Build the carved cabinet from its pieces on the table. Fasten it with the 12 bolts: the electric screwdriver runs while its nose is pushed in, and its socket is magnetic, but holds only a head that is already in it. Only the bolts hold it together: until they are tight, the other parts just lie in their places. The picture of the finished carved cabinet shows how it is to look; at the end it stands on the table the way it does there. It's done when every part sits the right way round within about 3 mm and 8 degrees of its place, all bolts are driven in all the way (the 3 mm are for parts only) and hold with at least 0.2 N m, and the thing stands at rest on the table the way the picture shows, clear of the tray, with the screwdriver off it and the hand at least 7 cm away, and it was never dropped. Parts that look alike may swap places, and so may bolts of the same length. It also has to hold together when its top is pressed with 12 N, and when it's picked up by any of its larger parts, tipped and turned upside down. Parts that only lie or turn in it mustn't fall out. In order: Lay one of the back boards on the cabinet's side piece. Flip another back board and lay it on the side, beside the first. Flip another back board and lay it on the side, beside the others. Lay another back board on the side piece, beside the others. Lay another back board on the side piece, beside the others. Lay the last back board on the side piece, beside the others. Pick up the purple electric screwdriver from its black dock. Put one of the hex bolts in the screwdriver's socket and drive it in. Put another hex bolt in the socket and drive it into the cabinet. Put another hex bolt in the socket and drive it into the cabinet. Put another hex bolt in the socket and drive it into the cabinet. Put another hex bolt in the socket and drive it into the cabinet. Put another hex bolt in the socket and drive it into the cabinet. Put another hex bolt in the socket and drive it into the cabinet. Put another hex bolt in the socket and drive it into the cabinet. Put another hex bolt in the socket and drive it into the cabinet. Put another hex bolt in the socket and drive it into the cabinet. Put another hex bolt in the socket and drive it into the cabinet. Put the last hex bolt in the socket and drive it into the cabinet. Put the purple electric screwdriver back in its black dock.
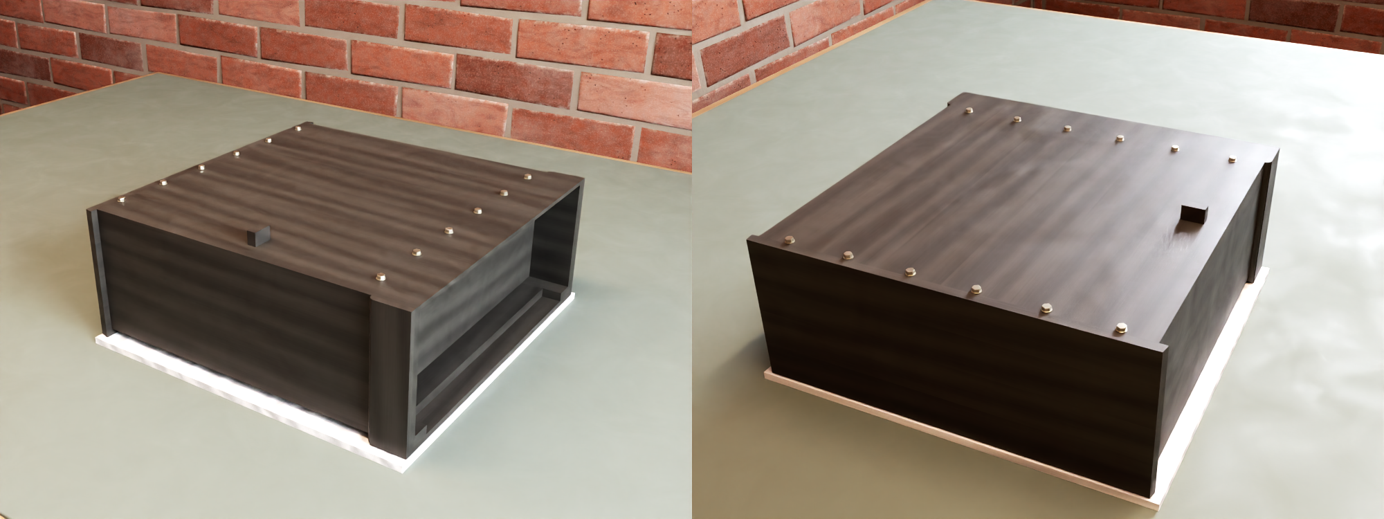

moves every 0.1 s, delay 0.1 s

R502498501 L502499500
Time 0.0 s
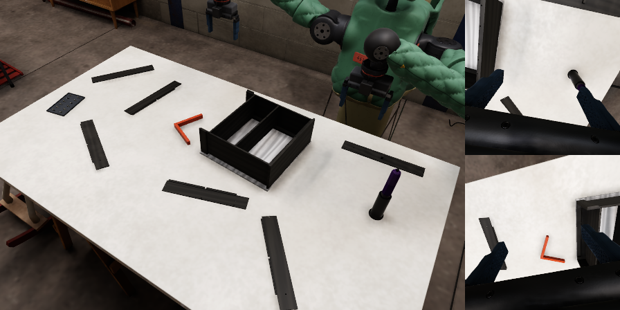C546 R490672577500600500584500446110e504639701 L598674458500600499584500446110e709673434

R502498501
hold
L501498501
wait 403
R501497500 L502497500
R501493500 L502494500
R502488501e499486495 L502489500e497492500
R502483501 L501484501e497485500
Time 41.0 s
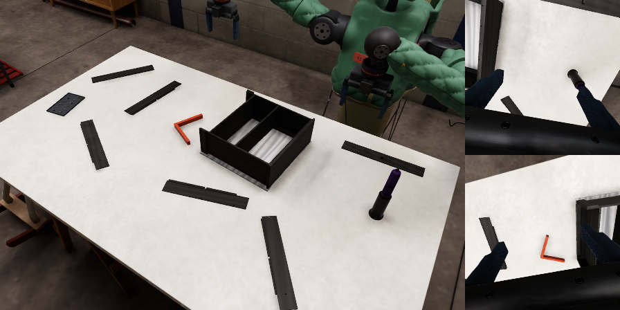C546 R490670577500600500584500446110e504638700 L597672458500600499584500446110e709672434

R502478501e498475496 L501478501e497480499
R502476501e498472495 L502476501e496479499
R501471501e498467495 L502471500e496475499
R501468500e498464495 L502468500e497471499
R502464500e497462495 L501465500e496468499
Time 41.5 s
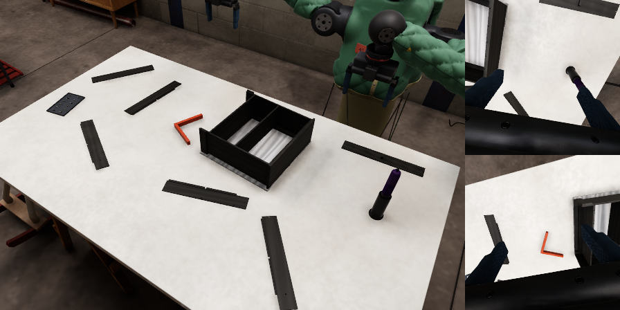C546 R490659577500600500584500446110e504627701 L597660458500600499584500446110e709661434

R502462501e496459496 L501463501e496466499
R501460501e495455497 L502460501e496463498
R502460501e493453497 L502460501e496463497
R502458501e490451497 L502459500e496461496
R502458501e488450498 L501458500e495460495
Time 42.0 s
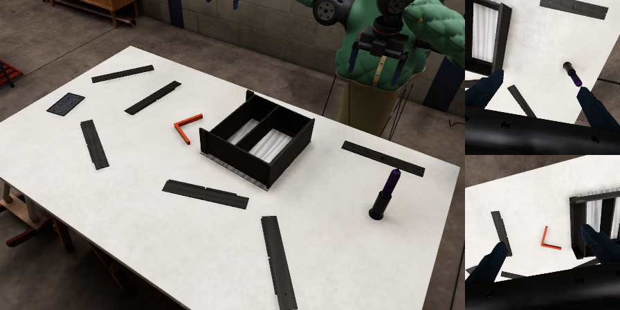C546 R490639577500600500584500446110e506610700 L597641458500600499584500446110e709643435

R502460501e485450498 L502461501e495463494
R501461501e483449499 L501461501e495463493
R501464501e481451500 L502464500e495465491
R502466501e479451500 L502466500e495467490
R502469501e478453501 L502469501e495470489
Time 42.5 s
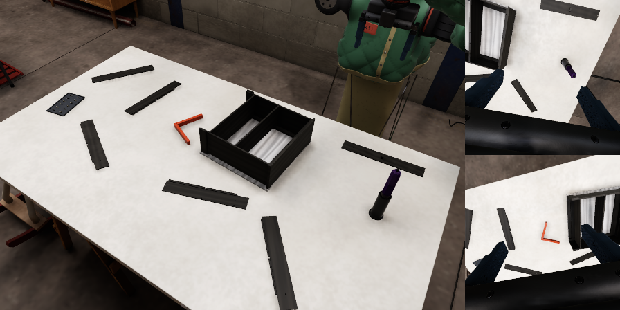C546 R490620577500600500584500446110e509592699 L597622458500600499584500446110e709623437

R502473501e476457501 L502474501e495474489
R502477501e475461501 L501478500e495478488
R502482501e476465502 L501482500e495482488
R502487501e477470502 L502487501e495488489
R502492501e478476501 L502492501e495493489
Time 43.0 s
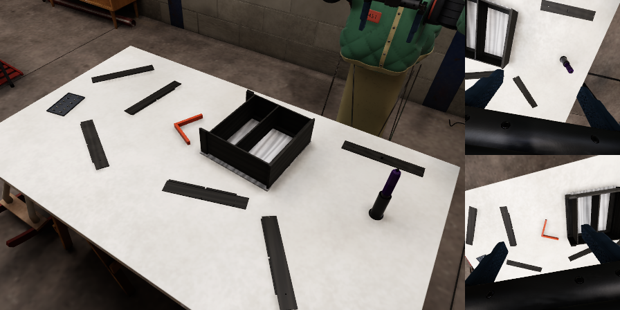C546 R490609577500600500584500446110e509580699 L597611458500600499584500446110e709611437

Re480482500 Le495498491
Re483487499 Le495500492
Re486489498
Re490491497 Le496501496
hold
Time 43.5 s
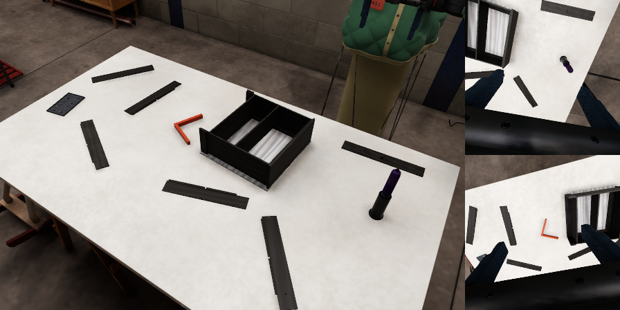C546 R490608576500600500584500446110e505576700 L597609458500600499584500446110e709608435

hold
B501497500
B502491500
B504485500
B506479500
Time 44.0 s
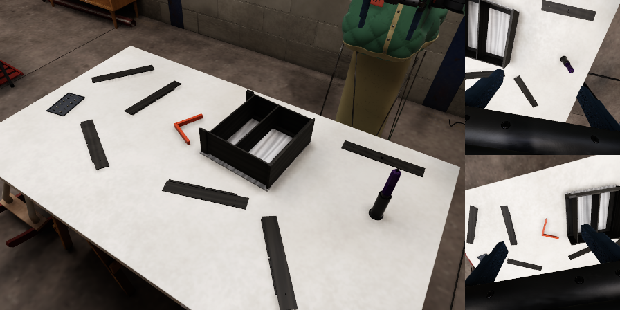C546 R489608577500600500584500446110e502575701 L597610458500600500584500446110e707609435

B507473500
B508467501
B510461501
B511457501
B512452500
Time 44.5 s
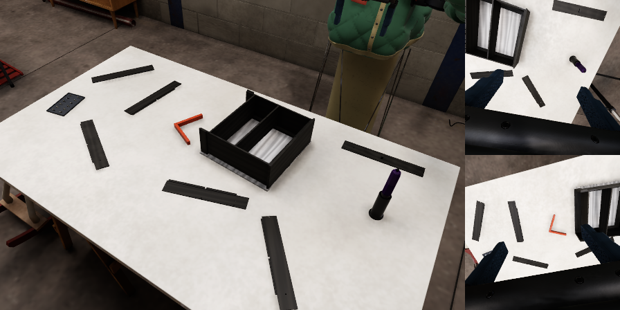C546 R472608582500600500584500446110e488576706 L580610464500600499584500446110e693609440

B513449500
B514447500
B515444501
B515442501
B515442501
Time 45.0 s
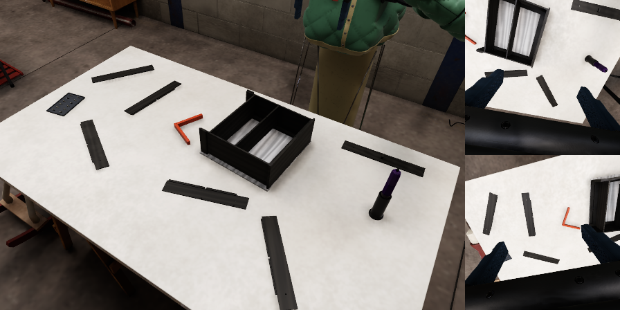C546 R446608591500600500584500446110e462575714 L554610472500600499584500446110e668609448

B515443500
B515443500
B514446501
B514447501
B512452500
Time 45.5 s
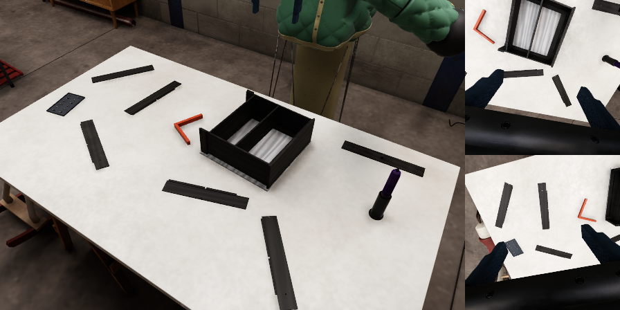C546 R420608599500600500584500446110e434575723 L529610480500600499584500446110e641609458

B511456500
B511460501
B509466500
B507471500
B506477500
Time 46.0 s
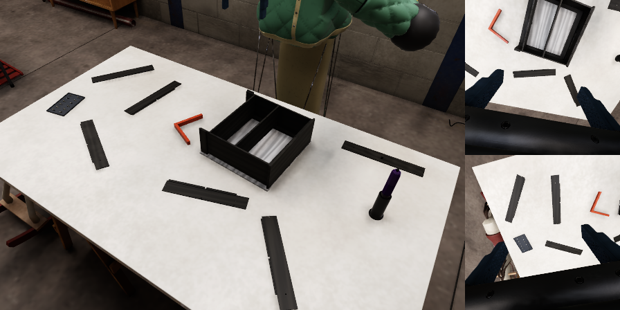C546 R398608606500600500584500446110e413575730 L506610488500600499584500446110e620609464

B505483501
B503490500
hold
hold
hold
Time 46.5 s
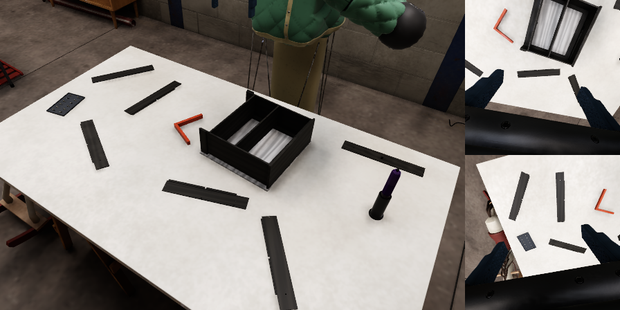C546 R392608608500600500585500447110e405575732 L500610489500600499584500446110e613609467

hold
hold
hold
hold
hold
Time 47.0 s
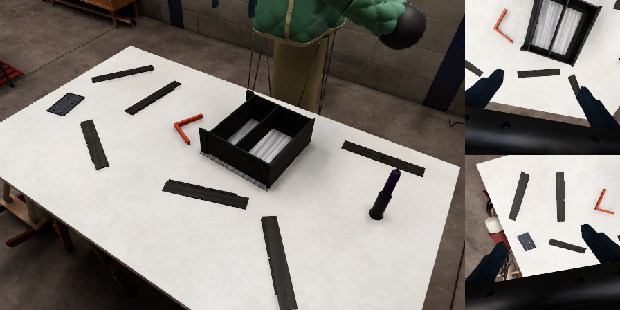C546 R391608608500600500585500447110e405575732 L500610490500600499584500446110e612609467

hold
hold
hold
hold
hold
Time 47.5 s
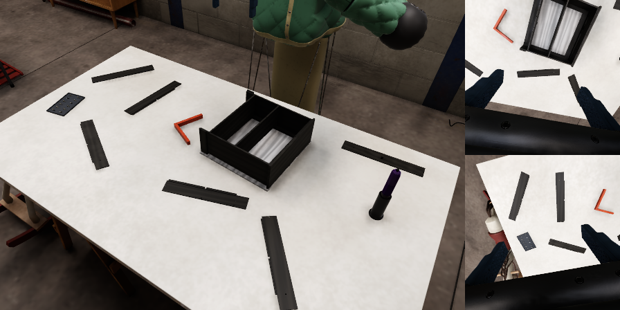C546 R392608607500600500585500447110e405575732 L501610489500600499584500446110e612609467

hold
hold
hold
hold
hold
hold
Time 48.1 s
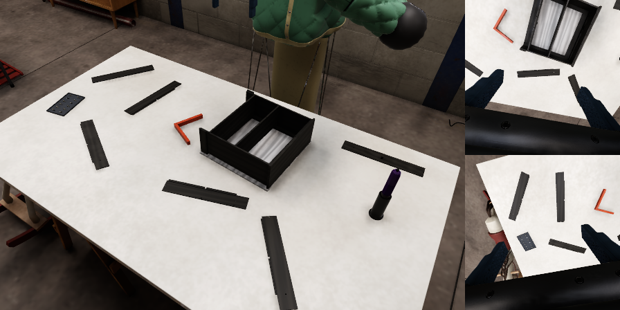C546 R392608608500600500585500447110e405575732 L500610489500600499584500446110e612609467

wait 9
R501499501500501500500
R501500502500503500500
R500501504500504500500
R500502505500506500500
R499503505499508500500
R498504506499509500500
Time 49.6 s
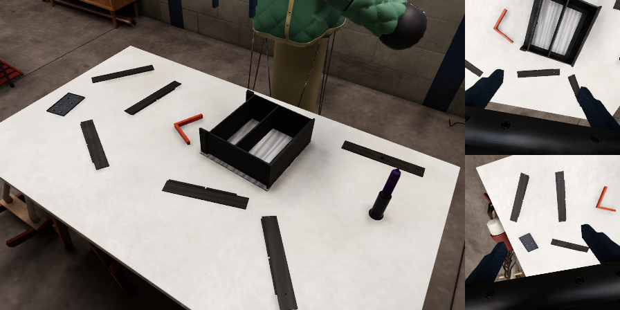C546 R391609609500600500582500442110e405577733 L500610489500600499584500446110e612609467

R497505507499511499500e500501501
R497507507500513499500
R497507508500514499500
R497509508499515499500
R497510508499516499500
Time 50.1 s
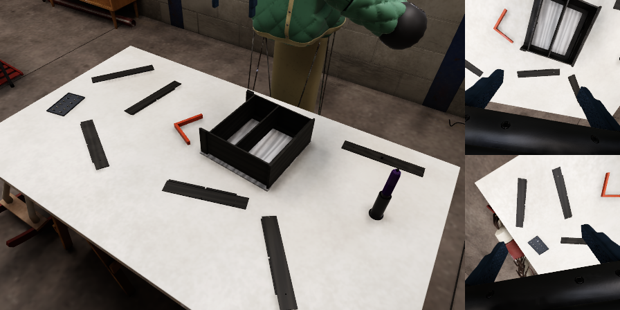C546 R389613612502600499568498427110e405580736 L500609490500600499584500446110e612608467

R497511509499518499500
R497512509500519499500
R497514508500520498500e498510502
R498515507500521498500e497512501
R499516506500522498500e496516501
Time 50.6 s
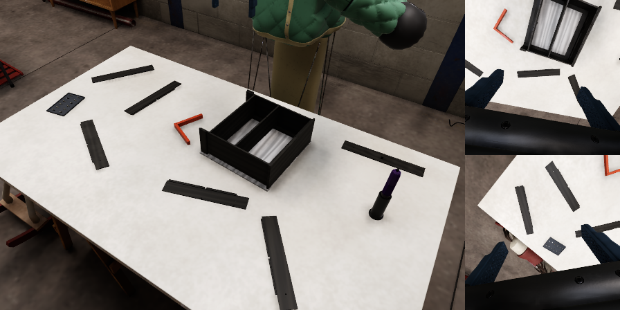C546 R387619615503600497544496410110e405588740 L500609490500600499584500446110e612609467

R499516506500522498500e495516501
R499518505500523497500e494519500
R500518504500524497500e493521499
R501519502500524497500e491525497
R502518500501524497500e490527495
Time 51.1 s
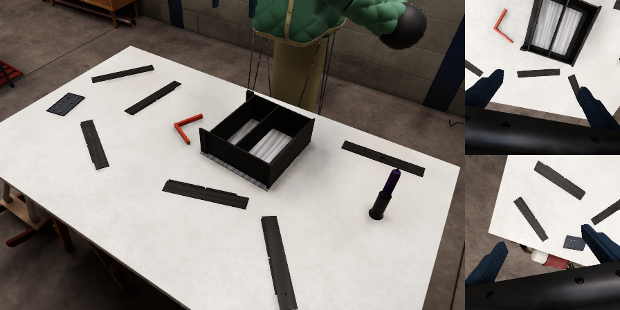C546 R385629618507600494501494400110e405596743 L500610490500600499584500446110e612609467

R503520499501525497500e489530493
R504522497501525497500e487534492
R505519495501525497500e487531490
R507520493502525497500e487530488
R507520492502525497500e487532486
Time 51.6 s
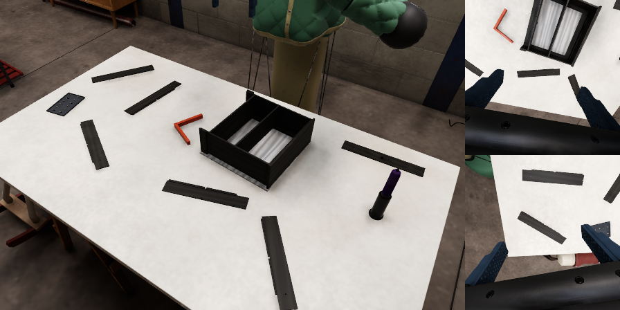C546 R386640616510599492457497410110e402605744 L500609489500600499584500446110e612608467

R508518490502524496500e486531485
R509517489502525496500
R510517488502524497500e487525483
R511517487503524497500
R511515485503523498500
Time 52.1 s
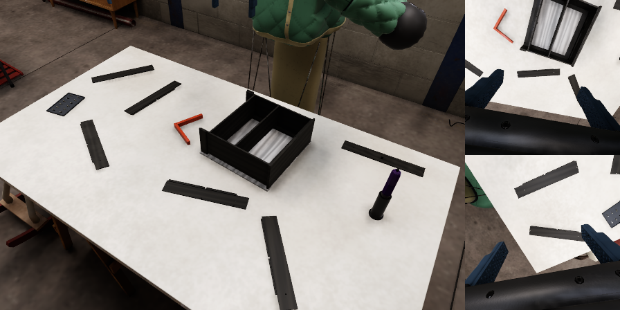C546 R389651611512599491423504437110e398616740 L500610489500600499584500446110e612609467

R511514485503523498500
R513514485503523498500
R513512485503522498500e488518479
R513511484503521498500e488515478
R513510484503521499500e488512477
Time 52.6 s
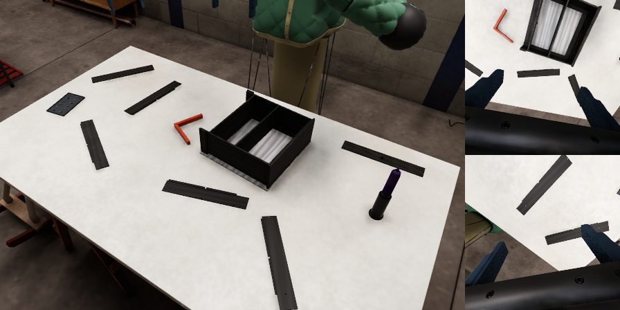C546 R394659603513599492404510473110e393624732 L500610489500600499584500446110e612609467

R514510485503520499500e489513477 Le494505500
R513508485503519500500
R514506484503521500500e489510475
R514504484503520500500e489503476
R513506488503517500500
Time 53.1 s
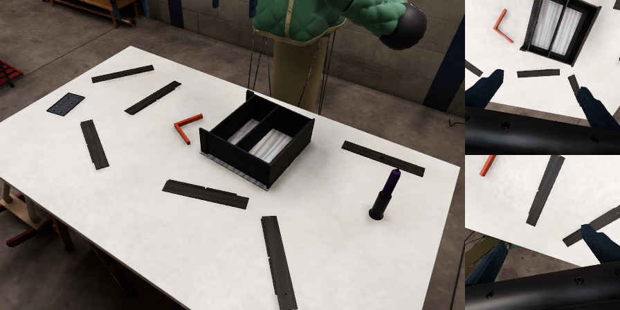C546 R400664594512599492401512509110e389628723 L500609489500600499584500446110e612608467

R512505489503516500500e491505479
R511503489502516501500
R510502489502515501500e492500481
R510503490502513501500
R509501491502512501500e493499482
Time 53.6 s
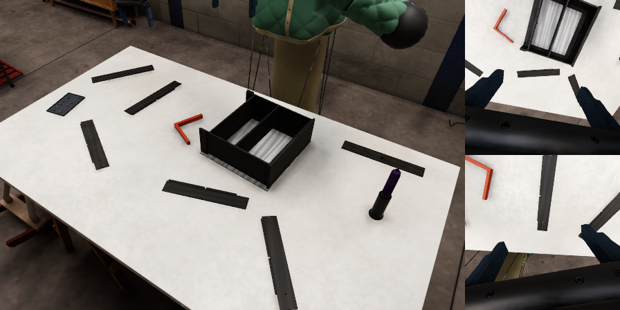C546 R406667588509599494408511538110e386628716 L500610490500600499584500446110e612608467

R508502493502512501500
R508501493501511502500e494497485
R508501494501509501500
R507499495501508501500
R506499496501507501500e496498488
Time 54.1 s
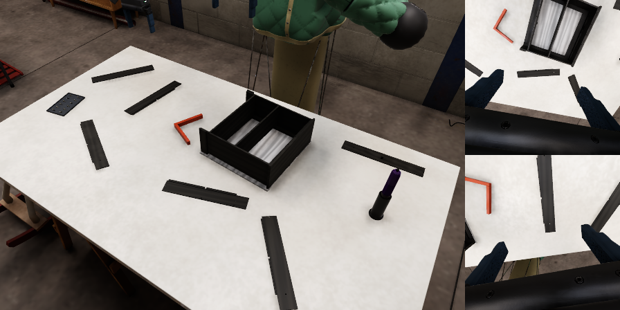C546 R409669584506600495417508555110e384627710 L500610490500600499584500446110e612608467

R505500497501506501500 Le495504501
R504499497500505501500e497498490
R503500498500504501500 Le494507501
R502496498e498494493
R503502501501501500500 Le494507501
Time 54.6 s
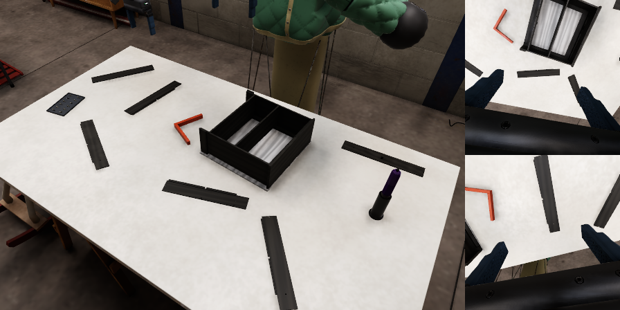C546 R410669582504600496423506564110e383626707 L500609489500600499584500446110e612607467

R502496500e498495494
Le494507501
Re499495495
Le494507501
Re499495496
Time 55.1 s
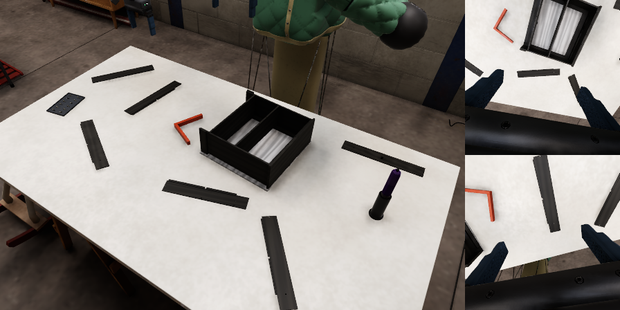C546 R411670582505600497424506565110e383627707 L500610490500600500584500446110e612608467

R502501501 Le494508501
Re499496495
Le494507501
Re499496496
Le494507501
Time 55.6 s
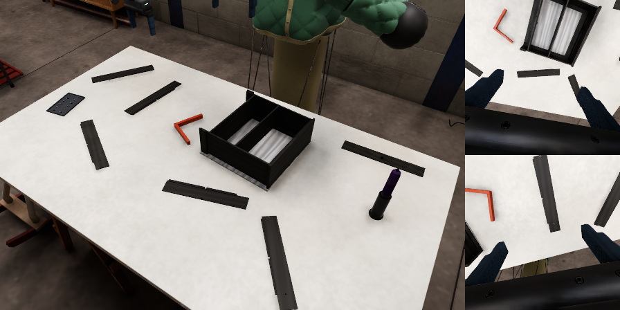C546 R411669582504600496424506565110e383626707 L500609489500600499584500446110e612607467

Re499496496
Le494507501
Re499495495
Le494507501
Re499496496
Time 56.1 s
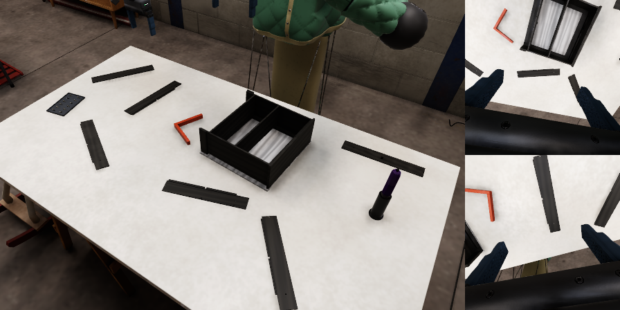C546 R411670582505600497424506565110e383627707 L500610490500600500584500446110e612608467

Le494508501
Re499496495
Le494507501
Re499495496
hold
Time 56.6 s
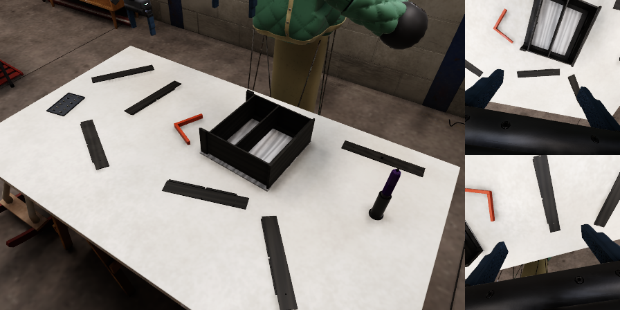C546 R411669582504600496424506565110e383626707 L500609489500600499584500446110e612607467

hold
hold
hold
hold
hold
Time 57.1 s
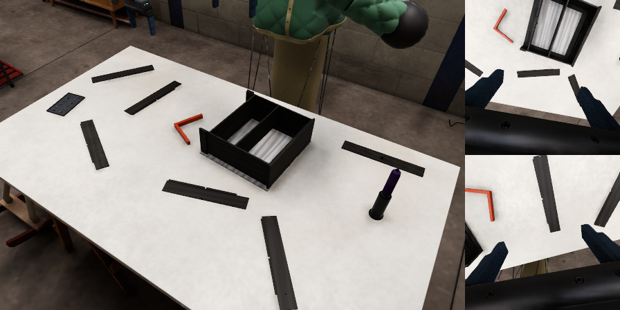C546 R411669582504600496424506565110e383626707 L500609489500600499584500446110e613607467

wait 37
R502500500
R502508501
R502518502500500500493
R503530503
R504539503499500500483
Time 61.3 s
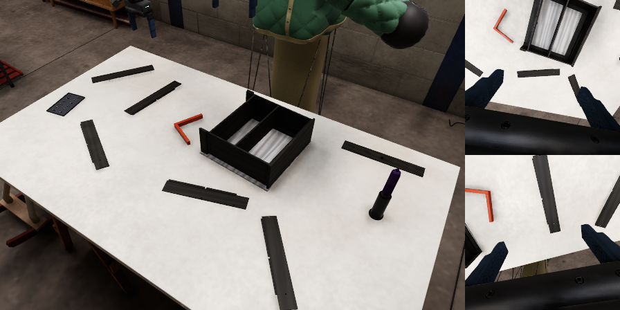C546 R411673582505600497424506565110e383626707 L500610489500600499584500446110e613607467

R506546502
R506549502500500501491
R506549502500500501500
R505550504499500500490
R504550506e499510496
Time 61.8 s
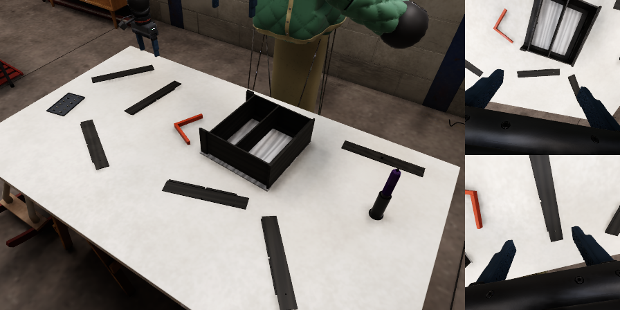C546 R413697583504600496424505564084e383632708 L500609489500600499584500446110e613607467

R503551507 Le495502500
R501547506e499513492
R501547506
R502547504500501501500
R502541500500501501503
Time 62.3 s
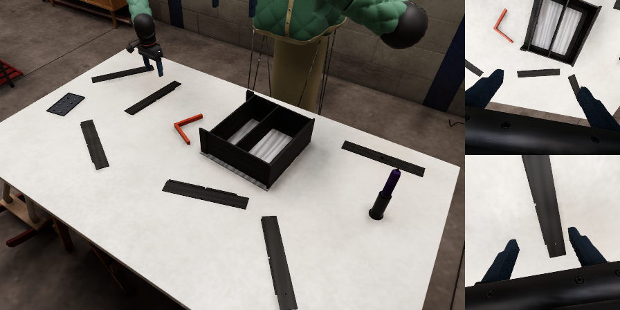C546 R413723586505600496424506564074e383637708 L500610490500600499584500446110e612608467

R503532499
R502521499499500500497
R501510500
hold
hold
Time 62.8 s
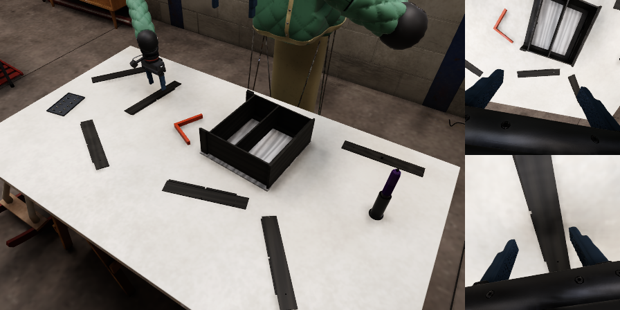C546 R414739585504600495424506565072e383642705 L500610489500600499584500446110e612608467

hold
hold
hold
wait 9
R501499500500500500494
R499504500
